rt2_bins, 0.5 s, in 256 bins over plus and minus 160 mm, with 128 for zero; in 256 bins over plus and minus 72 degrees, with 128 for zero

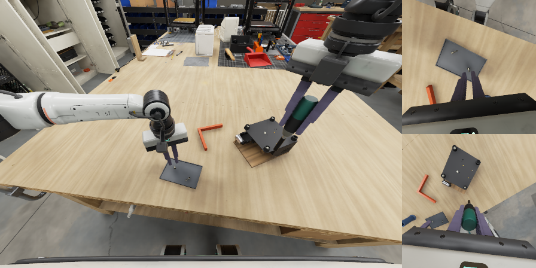R 388 -228 272, 0 0 -100, -75 -67 0, 30. L 423 109 45, 0 0 -100, -32 95 0, 15. Base. Head 0 48. Camera 149 0 503, 67 0 -74, 0 -100 0

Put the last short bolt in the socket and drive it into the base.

0 128 128 128 128 128 128 255 129 129 116 128 128 128 226 128 128 128 128 128
